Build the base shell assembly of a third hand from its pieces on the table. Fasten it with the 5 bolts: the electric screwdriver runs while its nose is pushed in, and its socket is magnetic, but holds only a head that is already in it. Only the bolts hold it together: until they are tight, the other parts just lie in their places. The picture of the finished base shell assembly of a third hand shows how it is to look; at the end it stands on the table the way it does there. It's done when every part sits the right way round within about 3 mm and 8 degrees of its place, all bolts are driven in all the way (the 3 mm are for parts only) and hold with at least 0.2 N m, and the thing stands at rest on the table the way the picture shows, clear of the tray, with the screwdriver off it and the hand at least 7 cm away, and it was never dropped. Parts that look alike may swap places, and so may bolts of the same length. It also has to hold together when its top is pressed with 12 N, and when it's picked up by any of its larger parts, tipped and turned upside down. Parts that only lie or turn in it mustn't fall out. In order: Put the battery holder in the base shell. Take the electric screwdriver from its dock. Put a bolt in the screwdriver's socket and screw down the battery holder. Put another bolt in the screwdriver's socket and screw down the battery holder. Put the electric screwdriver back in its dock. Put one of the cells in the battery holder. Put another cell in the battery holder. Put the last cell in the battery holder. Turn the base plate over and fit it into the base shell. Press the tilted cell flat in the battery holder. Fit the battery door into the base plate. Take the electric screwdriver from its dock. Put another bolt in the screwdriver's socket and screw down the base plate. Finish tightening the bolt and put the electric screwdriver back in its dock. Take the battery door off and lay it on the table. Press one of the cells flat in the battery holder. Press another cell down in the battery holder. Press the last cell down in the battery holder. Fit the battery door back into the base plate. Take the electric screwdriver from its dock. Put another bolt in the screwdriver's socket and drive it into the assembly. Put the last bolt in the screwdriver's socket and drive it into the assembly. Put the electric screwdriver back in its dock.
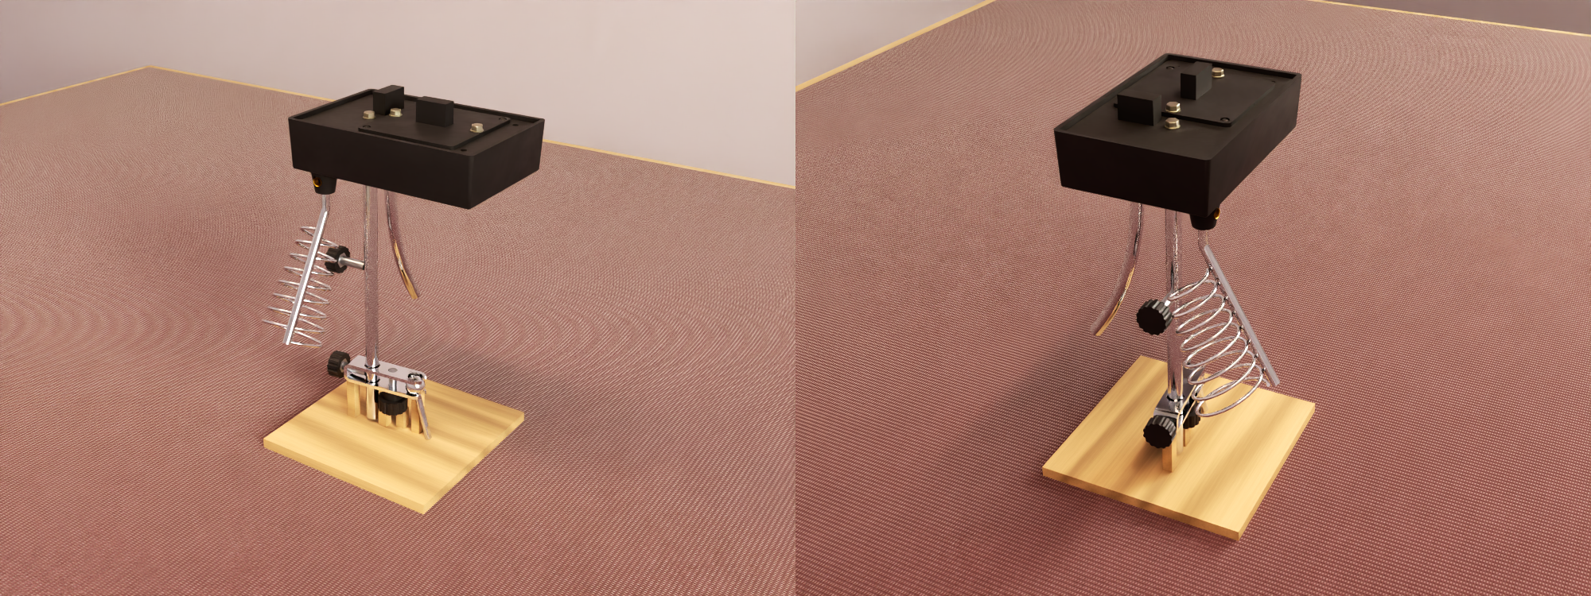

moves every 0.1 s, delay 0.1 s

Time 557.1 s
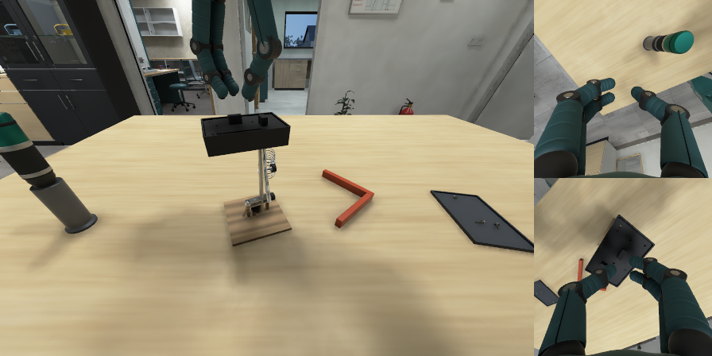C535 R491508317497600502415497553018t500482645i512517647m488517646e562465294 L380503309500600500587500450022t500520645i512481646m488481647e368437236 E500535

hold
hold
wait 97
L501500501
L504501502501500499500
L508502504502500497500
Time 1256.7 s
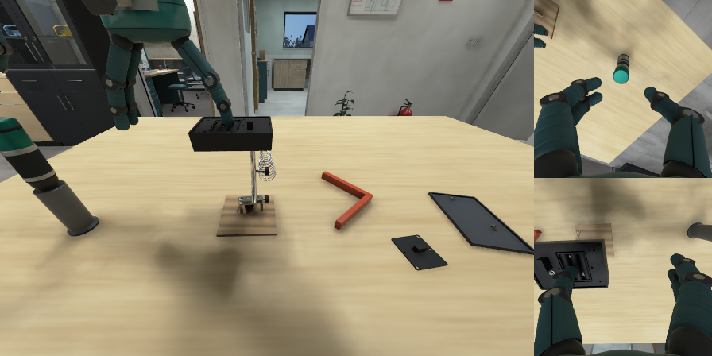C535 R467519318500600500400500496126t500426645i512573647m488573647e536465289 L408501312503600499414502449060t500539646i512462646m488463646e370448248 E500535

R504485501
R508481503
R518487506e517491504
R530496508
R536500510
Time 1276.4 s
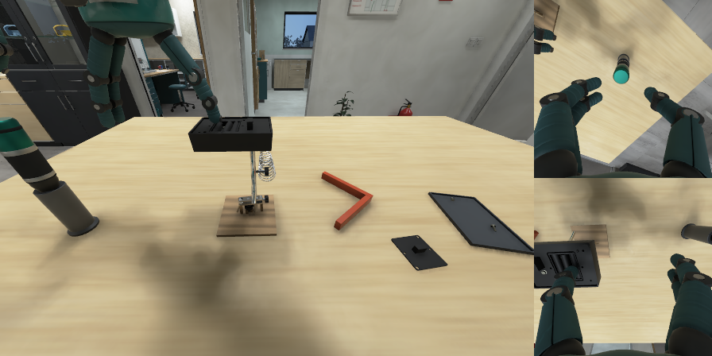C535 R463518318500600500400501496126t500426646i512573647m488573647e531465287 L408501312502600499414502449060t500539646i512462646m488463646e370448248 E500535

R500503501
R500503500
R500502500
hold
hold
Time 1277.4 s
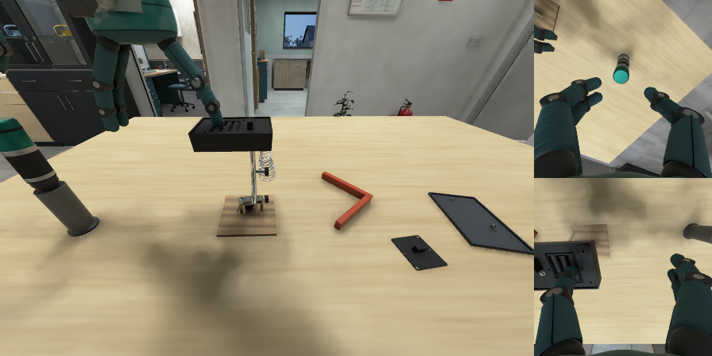C535 R463519318501600500400501496126t500426646i512573647m488573647e531465287 L408501312503600499414502449060t500539646i512462646m488463646e370448248 E500535

R500499500
R500494499
R501488500e502490501
R505482501
R513483503
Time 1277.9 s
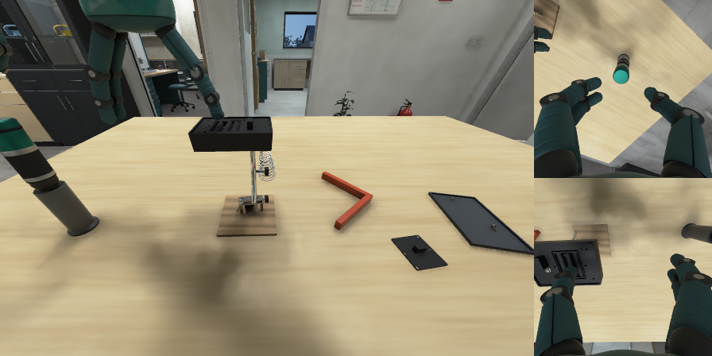C535 R464515318500600500400500496126t500426646i512573647m488573647e532463288 L408501312503600499414502449060t500539646i512462646m488463646e370448248 E500535

R526490507
R535499510
R537502510
R536502510
R536501510
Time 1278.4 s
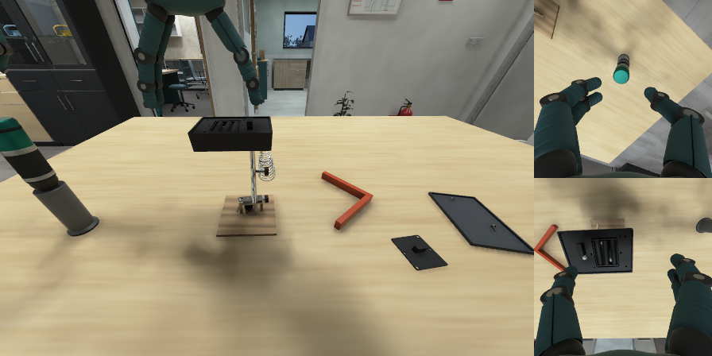C535 R478512322500600500400500496126t500426646i512573647m488573647e546462291 L408501312503600499414502449060t500539646i512462646m488463646e370448247 E500535

R534501510
R529501508e525498501
R521500505
R510500502
hold
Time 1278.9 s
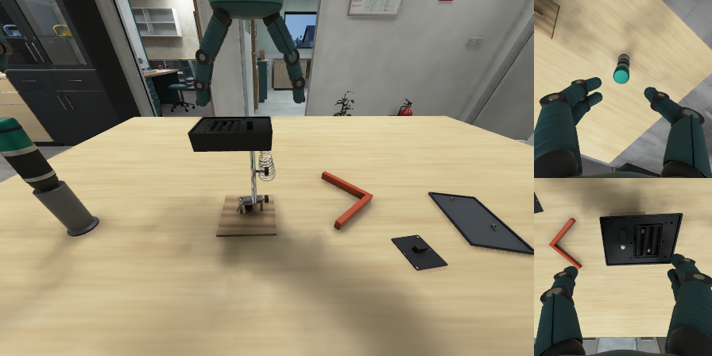C535 R495513326500600500400500496126t500426646i512573647m488573647e561463292 L408501312503600499414502449060t500539646i512462646m488463646e370448247 E500535

R499500500
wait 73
Rt500499500i500501500m500501500
hold
hold
hold
hold
hold
hold
hold
hold
hold
hold
R502499499500501500500t500506500i500494500m500494500
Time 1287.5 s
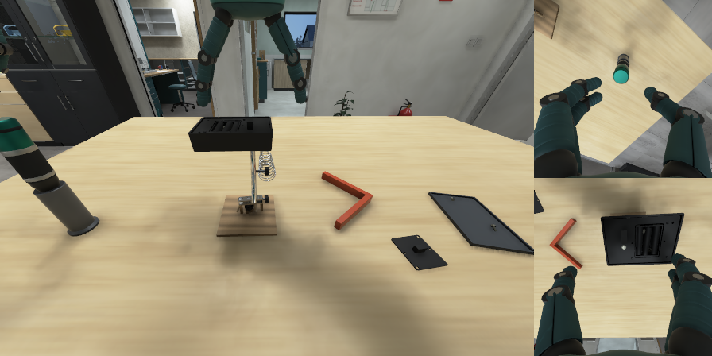C535 R495513326500600500400500496126t500425646i512574647m488574647e561463292 L408501312503600499414502449060t500539646i512462646m488463646e370448248 E500535

R509494497500502500500t500512500i500488500m500488500
R519492493500504500500t500511500i500489500m500489500
R531499488500508500500t500510499i500490499m500490499
R541506483500510500500t500507499i500490499m500489499
R545508482500510500500t500506500i500489500m500489500
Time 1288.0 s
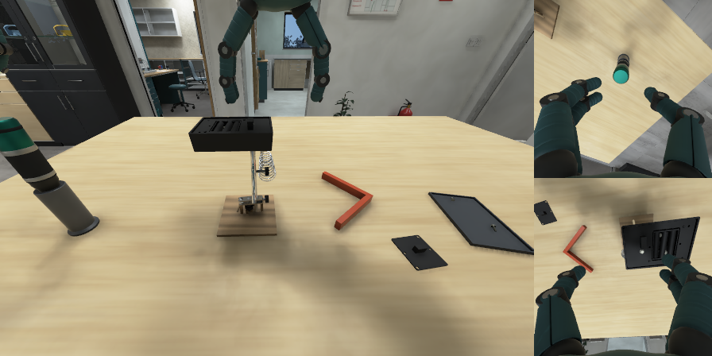C535 R503511323500600501400500503107t500437646i512561647m488561647e570463292 L408501312503600499414502449060t500539646i512462646m488463646e370448248 E500535

R544507482499511500500t500505500i500488500m500488500
R543508482499511500500t500506500i500487500m500487500
R543509482500511500500t500508500i500488500m500488500e543501482
R543509482499511500500t500508500i500488500m500488500
R543509482499511500500t500509500i500488500m500488500
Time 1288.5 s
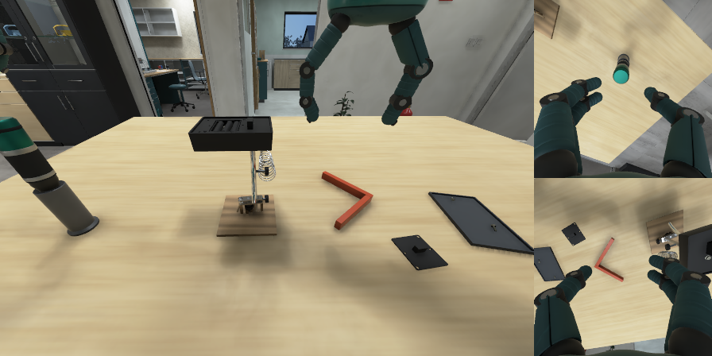C535 R529516312500600501403500526077t500448646i512542647m488542647e596466284 L408501312503600499414502449060t500539646i512462646m488463646e370448248 E500535

R543510482500511499500t500509500i500488500m500488500
R542513482499511499500t500509500i500488500m500488500
R540518483499512500500t500509500i500488500m500488500
R536526484500513500500t500512500i500488500m500488500
R530535487500513500500t500512500i500489500m500490500
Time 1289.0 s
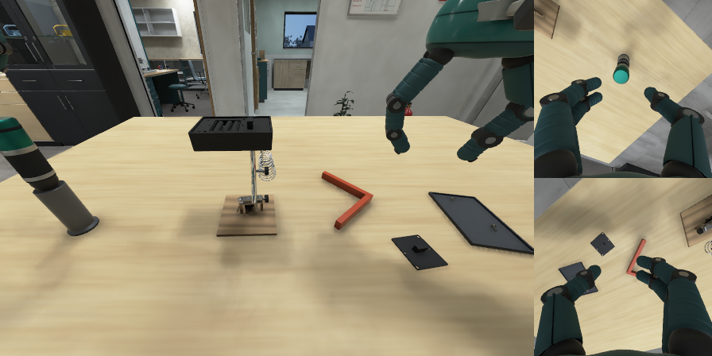C535 R552524302500600501412500547047t500461646i512525647m488525647e617467269 L408501312503600499414502449060t500539646i512462646m488463646e370448248 E500535

R524541490500512500500t500512500i500495500m500495500
R518545493500511500500t500512500i500496500m500496500
R513546495500510500500t500512500
R510545496500509500500t500504499i500495499m500495499
R508541496500508500500t500511495i500489496m500489496e501515494
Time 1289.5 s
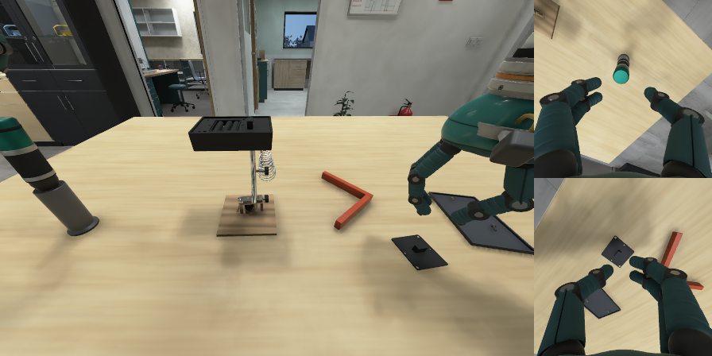C535 R563547297500600500424500564020t500479646i512516647m488516647e625475258 L408501312503600499414502449060t500539646i512462646m488463646e370448248 E500535

R505533497500505500500t500516492i500485494m500485494
R502523499t500513495i500490496m500490496
R500513499t500493504i500508503m500508503
Rt500491506
hold
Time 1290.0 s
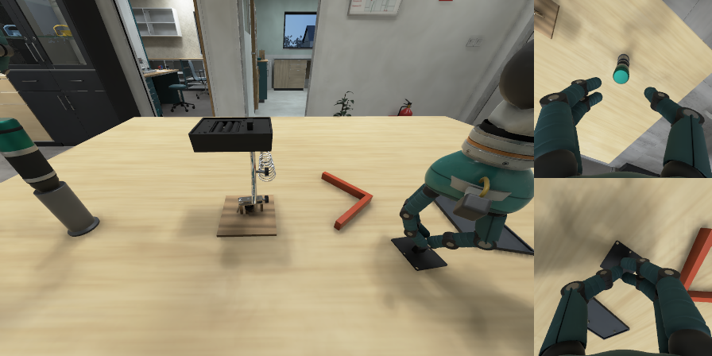C535 R565561296500600500427500569004t500488643i512508644m488508644e625482256 L408502312503600499414502449060t500539646i512462646m488463646e370448248 E500535

hold
hold
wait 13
R500504499
R501509499501499501500
R501511500
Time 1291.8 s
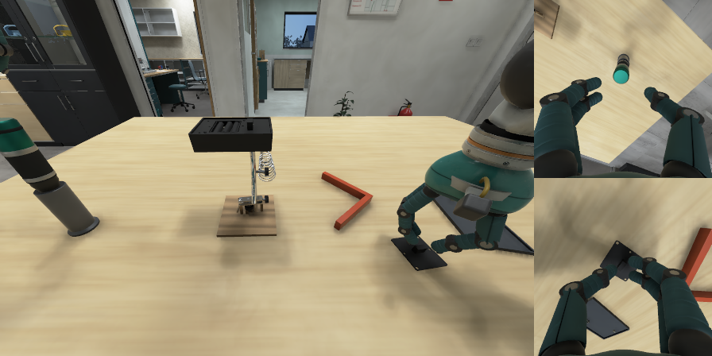C535 R565561296500600500427500569015t500483645i512516647m488515647e625482256 L408501312503600499414502449060t500539646i512462646m488463646e370448247 E500535

R501509500
R499508500
R500508500
R500505500
hold
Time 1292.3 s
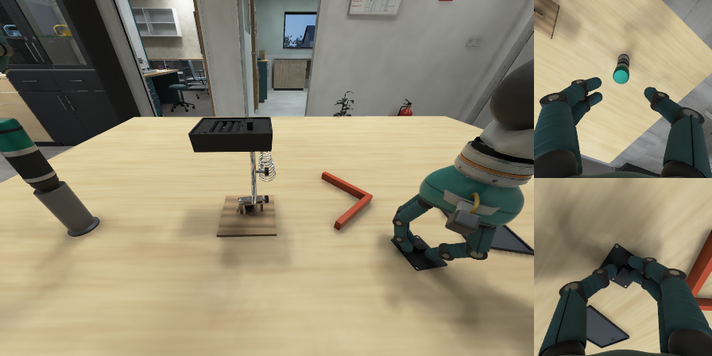C535 R565566296499600501427499568015t500483645i512516647m488516647e624485256 L408501312503600499414502449060t500539646i512462646m488463646e370448247 E500535

hold
R500500500
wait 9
Rt500505500i500495500m500495500
R500501500
Rt500505500i500495500m500495500
Rt500505500i500495500m500495500
Rt500505500i500495500m500495500
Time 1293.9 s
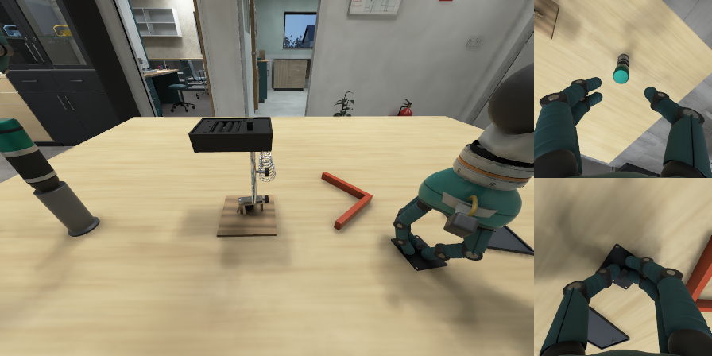C535 R565567296500600501427499568008t500487645i512512647m488512647e624485256 L408501312503600499414502449060t500539646i512462646m488463646e370448248 E500535

Rt500503500i500495500m500495500
Rt500501499i500499499m500499499
Rt500504498i500498499m500497498
Rt500506497i500498498m500496497
R500497500m500496498
R500492500
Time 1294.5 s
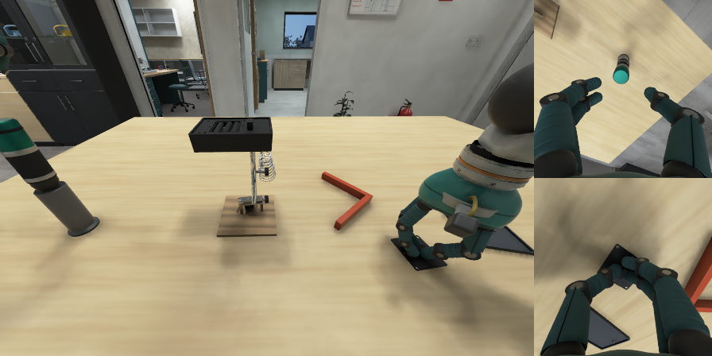C535 R565567296500600501427499568001t500490645i512506646m488509647e624485256 L408502312503600499414502449060t500539646i512462646m488463646e370448248 E500535

R500489500m500495499
R499489499m500495498
R499492499
Rm500494498
hold
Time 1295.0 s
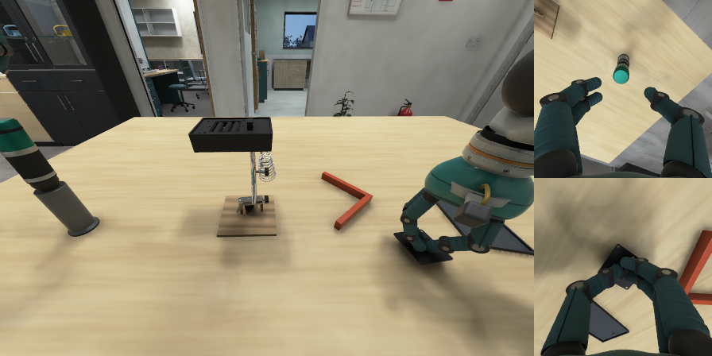C535 R565562296499600501427499568000t500491645i512505645m488509647e625483255 L408501312503600499414502449060t500539646i512462646m488463646e370448248 E500535

hold
hold
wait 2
Rt500503499
R499498500
R496488501
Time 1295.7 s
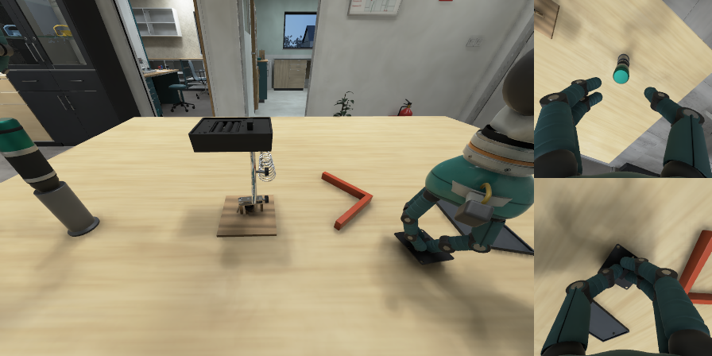C535 R565562296500600501427499568000t500491645i512505645m488509647e625483255 L408501312503600499414502449060t500539646i512462646m488463646e370448247 E500535

R491477503500501500500
R485467505
R480460506500501500500
R477457507
R476457506499501500500
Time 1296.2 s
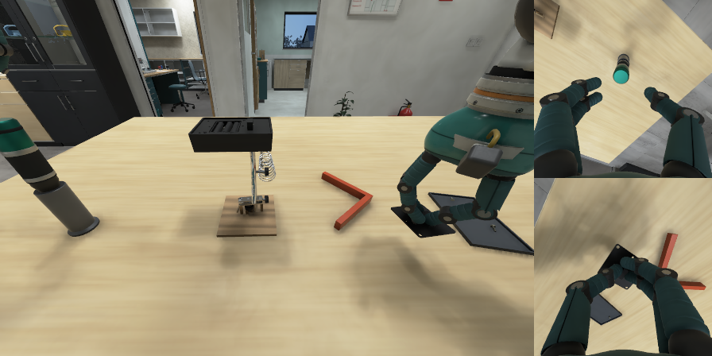C535 R558546298499600502428498569000t500491645i512505645m488509647e623478260 L408501312502600499414502449060t500539646i512462646m488463646e370448247 E500535

R476457506499502500500
R476455506e483481521
R476457506500501500500
R475458507500502500500
R473459507
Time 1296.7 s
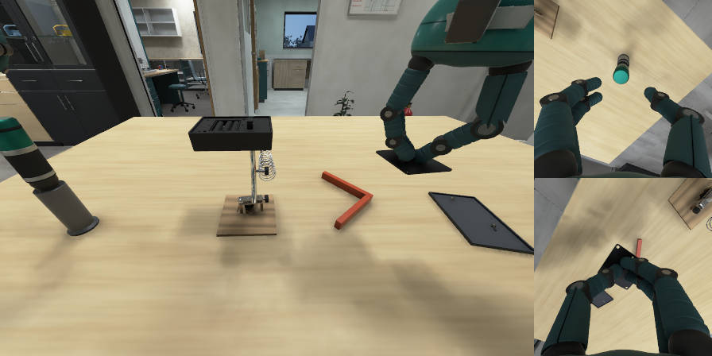C535 R544521302500600501430499571000t500491645i512505645m488509647e614469271 L408501312502600499414502449060t500539646i512462646m488463646e370448248 E500535

R469463508499501500500
R463472510499502500500
R458481511
R455491511500501500500
R454497511501501499500
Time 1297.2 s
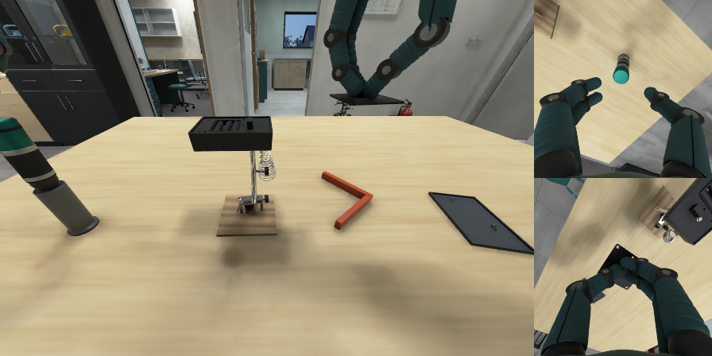C535 R527506306500600500432500573000t500491645i512505645m488509647e597462283 L408501312502600499414502449060t500539646i512462646m488463646e370448248 E500535

R453501512501502500500
R453502512
R453503513500501500500e454496509
R453504513500501500500
R454504512501502500500
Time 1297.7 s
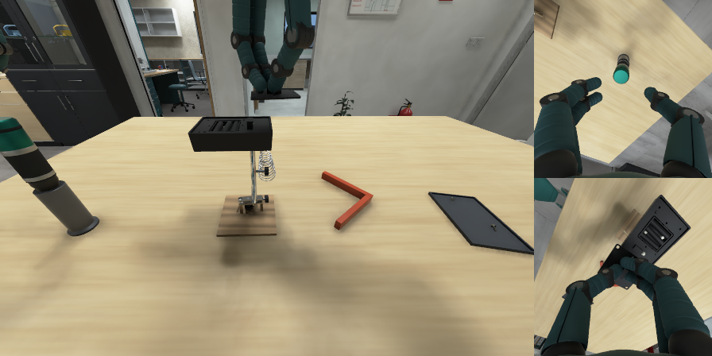C535 R499506314501600500434501575000t500491645i512505645m488509647e571461291 L408501312502600499414502449060t500539646i512462646m488463646e370448248 E500535

R458507510
R472513507
R488518503500500501500
R497513501
hold
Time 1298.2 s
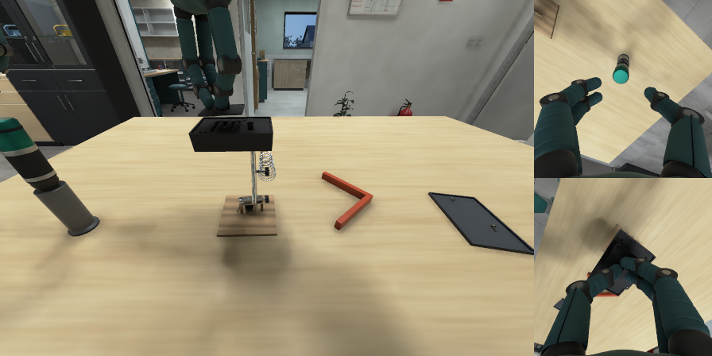C535 R483513317501600500435501576000t500491645i512505645m488509647e553463292 L408501312502600499414502449060t500539646i512462646m488463646e370448248 E500535

hold
hold
hold
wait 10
Rm500494497
hold
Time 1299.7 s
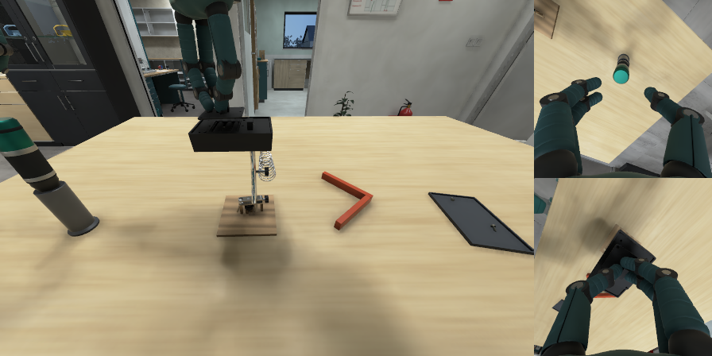C535 R483513317500600500435500576000t500491645i512505645m488509647e553464292 L408501312503600499414502449060t500539646i512462646m488463646e370448248 E500535

hold
Rm500495498
hold
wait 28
R502506501501501501500
R503512501502501502500
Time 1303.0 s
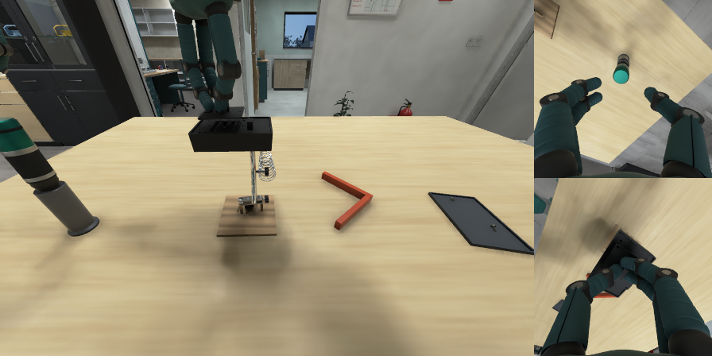C535 R483513318500600501435500576000t500491645i512505645m488508646e553464292 L408501312503600499414502449060t500539646i512462646m488463646e370448248 E500535

R503510500
hold
hold
R499500500
hold
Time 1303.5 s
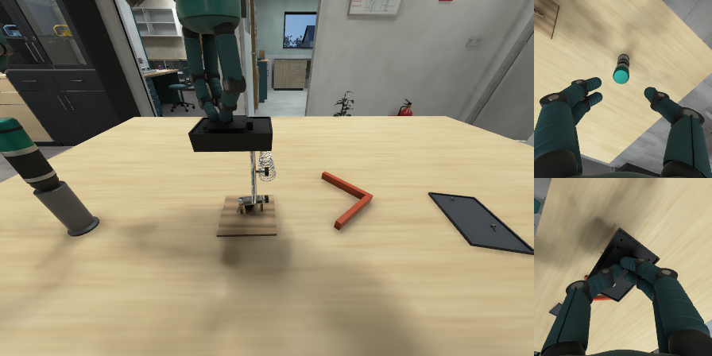C535 R484517318499600502436497577000t500491645i512505645m488508646e555466292 L408501312503600499414502449060t500539646i512462646m488463646e370448248 E500535

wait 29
Rm500494498
R500501500
hold
R500502499
hold
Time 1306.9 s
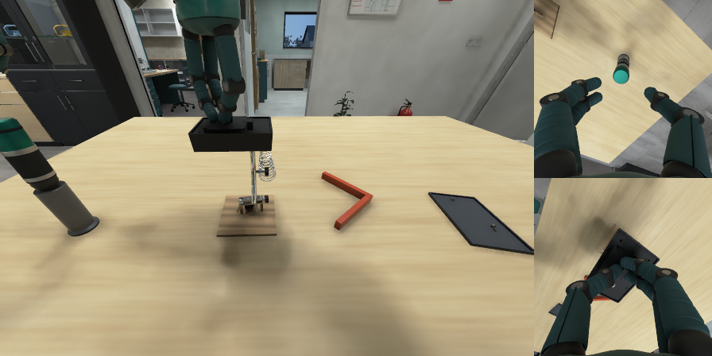C535 R484517318499600502436498577000t500491645i512505645m488508647e555466292 L408501312503600499414502449060t500539646i512462646m488463646e370448248 E500535

R500501499
R499501500
hold
R500502500
R500502499
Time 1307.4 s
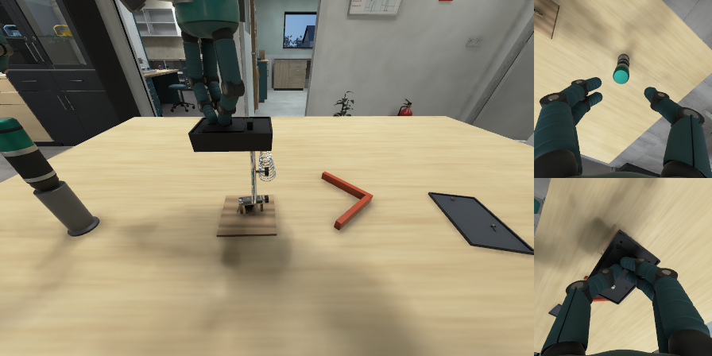C535 R484518317499600502436498577000t500491645i512505645m488508647e555466292 L408501312503600499414502449060t500539646i512462646m488463646e370448248 E500535

Rt500505498m500496498
Rm500498499
R500501499
hold
hold
Ri500499500
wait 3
Re496523498
hold
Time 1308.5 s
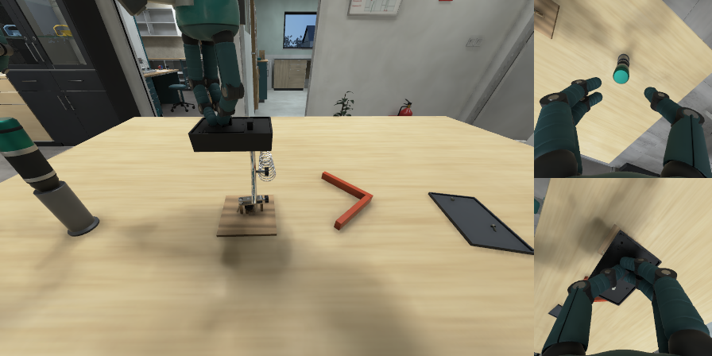C535 R484518317499600502436497577000t500495644i512504645m488506646e555467292 L408501312503600499414502449060t500539646i512462646m488463646e370448248 E500535

R500502500
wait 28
R500500500m500499500
R500499500m500499500
Rt500499500i500501500m500501500
Rt500497500i500503500m500503500
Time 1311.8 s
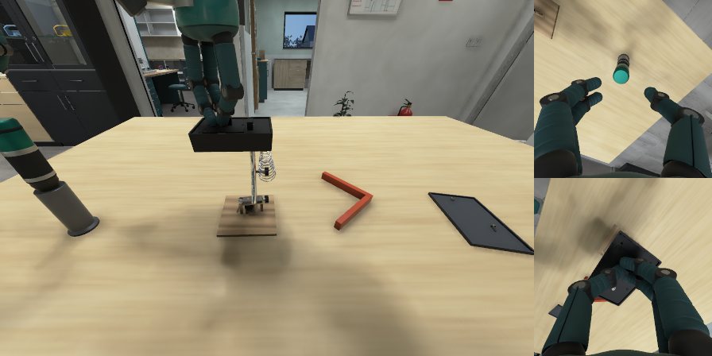C535 R484518317499600502436498577000t500495643i512504645m488506646e554473292 L408501312503600499414502449060t500539646i512462646m488463646e370448248 E500535

Rt500496500i500504500
Rt500497500i500503500
Ri500503500
Rt500497501i500503501m500502500
Rt500492502i500508502m500507501
R501499500t500492502i500508502
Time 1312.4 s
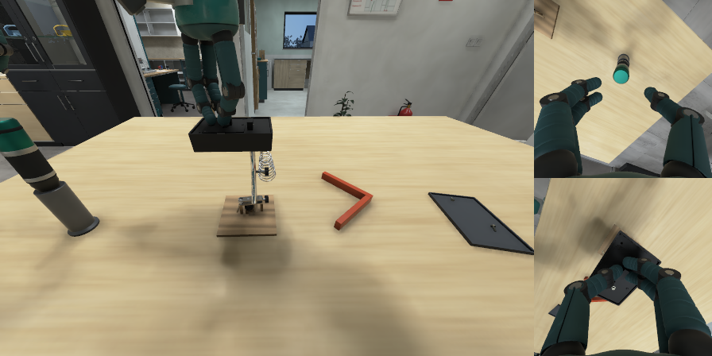C535 R484518317499600502436498577001t500491644i512508645m488510646e554472292 L408501312503600499414502449060t500539646i512462646m488463646e370448247 E500535

Rt500493501
Rt500495501m500503500
Rt500498500i500502500
hold
R500497500t500499500
R500490500
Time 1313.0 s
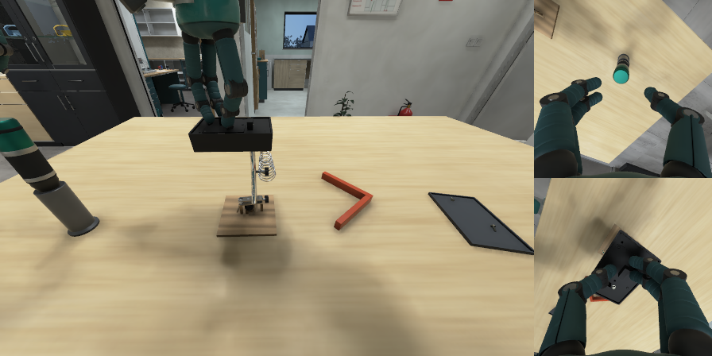C535 R484518317499600502436498577017t500482645i512516647m488517647e554472292 L408501312503600499414502449060t500539646i512462646m488463646e370448248 E500535

R503484502
R507483506
R510486509
R511492510
R510497508
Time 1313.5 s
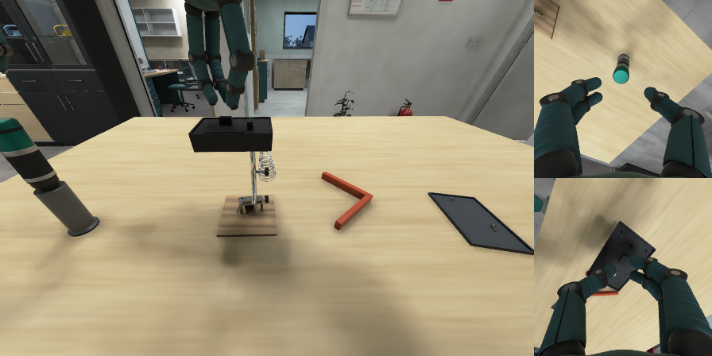C535 R486511319499600502436497577019t500481645i512517647m488517647e556469292 L408501312503600499414502449060t500539646i512462646m488463646e370448248 E500535

R505499504
hold
hold
hold
hold
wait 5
